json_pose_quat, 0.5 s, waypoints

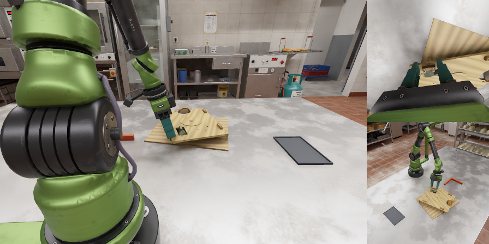R 326 -88 50, 5 -25 -97, 98 21 0, 45. Camera -174 -122 314, 90 -2 -43, -3 -100 -1
{"arm": {"position": [0.326, -0.088, 0.050], "rotation": [0.099, 0.625, 0.770, -0.081], "gripper": 0.045}}

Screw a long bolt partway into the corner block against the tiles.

{"arm": {"position": [0.327, -0.088, 0.080], "rotation": [0.099, 0.618, 0.776, -0.080]}}
